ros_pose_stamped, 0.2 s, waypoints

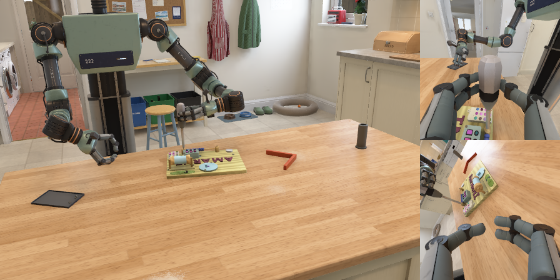R 499 -29 106, -1 82 -57, 65 -43 -63, 14, tips 0 -16 130, 12 15 131, -12 15 131. L 378 261 192, -16 -97 -16, -99 16 0, 27, tips 0 22 144, 12 -23 146, -12 -22 146. Base. Camera 1845 -94 617, -89 29 -34, 32 95 -4
right_pose: {position: {x: 0.4987, y: -0.0290, z: 0.1057}, orientation: {x: -0.830, y: -0.310, z: -0.157, w: 0.435}}
right_gripper: {position: 0.0135}
right_thumb: {thumb_x: 0.0000, thumb_y: -0.0158, thumb_z: 0.1297}
right_index: {index_x: 0.0115, index_y: 0.0146, index_z: 0.1310}
right_middle: {middle_x: -0.0115, middle_y: 0.0150, middle_z: 0.1306}
left_pose: {position: {x: 0.3782, y: 0.2614, z: 0.1923}, orientation: {x: 0.494, y: -0.582, z: 0.420, w: 0.491}}
left_gripper: {position: 0.0271}
left_thumb: {thumb_x: 0.0000, thumb_y: 0.0217, thumb_z: 0.1443}
left_index: {index_x: 0.0115, index_y: -0.0227, index_z: 0.1464}
left_middle: {middle_x: -0.0115, middle_y: -0.0224, middle_z: 0.1463}
base: {forward: 0.0000, left: 0.0000, turn_left: 0.000}

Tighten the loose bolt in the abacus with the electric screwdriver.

right_pose: {position: {x: 0.4985, y: -0.0284, z: 0.1062}, orientation: {x: -0.831, y: -0.306, z: -0.156, w: 0.438}}
right_thumb: {thumb_x: 0.0000, thumb_y: -0.0157, thumb_z: 0.1302}
right_index: {index_x: 0.0115, index_y: 0.0145, index_z: 0.1309}
right_middle: {middle_x: -0.0115, middle_y: 0.0145, middle_z: 0.1311}
left_pose: {position: {x: 0.3784, y: 0.2618, z: 0.1891}, orientation: {x: 0.496, y: -0.581, z: 0.420, w: 0.490}}
left_gripper: {position: 0.0125}
left_thumb: {thumb_x: 0.0000, thumb_y: -0.0090, thumb_z: 0.1284}
left_index: {index_x: 0.0115, index_y: 0.0036, index_z: 0.1362}
left_middle: {middle_x: -0.0115, middle_y: 0.0028, middle_z: 0.1361}
base: {forward: 0.0000, left: -0.0005, turn_left: 0.000}
